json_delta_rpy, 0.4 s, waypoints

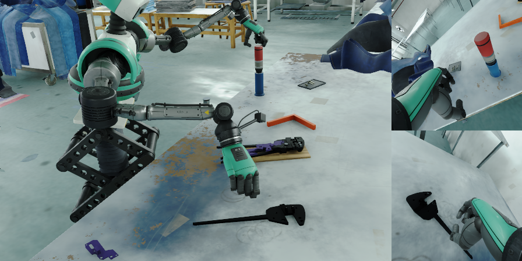R 479 -618 81, -1 1 -100, 34 -94 -1, 6, tips 17 32 106, 18 63 108, 7 43 74, -10 40 66, -21 39 59. L 636 449 183, -1 2 -100, -89 46 2, 27, tips 16 -18 107, 16 -76 107, 6 -44 74, -10 -40 66, -21 -39 60. Base. Camera 401 -1540 720, -4 90 -43, 100 0 -9

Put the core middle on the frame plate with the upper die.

{"right": {"position": {"x": 0.1, "y": 0.0, "z": -0.1}, "grip": 0.52, "thumb": {"thumb_x": 0.6, "thumb_y": -29.7, "thumb_z": 17.7}, "index": {"index_x": 2.3, "index_y": 32.1, "index_z": 17.2}, "middle": {"middle_x": -1.6, "middle_y": 25.4, "middle_z": 42.4}, "ring": {"ring_x": 0.0, "ring_y": 0.0, "ring_z": -0.1}, "little": {"little_x": 0.2, "little_y": -0.1, "little_z": 0.0}}, "left": {"position": {"x": 0.2, "y": 0.1, "z": -0.2}, "rotation": {"roll": -0.1, "pitch": 0.0, "yaw": 0.0}, "thumb": {"thumb_x": 0.1, "thumb_y": -0.2, "thumb_z": 0.0}, "index": {"index_x": -0.3, "index_y": -0.7, "index_z": -0.3}, "middle": {"middle_x": 0.0, "middle_y": -0.1, "middle_z": -0.7}, "ring": {"ring_x": 0.0, "ring_y": 0.0, "ring_z": 0.1}, "little": {"little_x": 0.1, "little_y": 0.0, "little_z": 0.1}}}
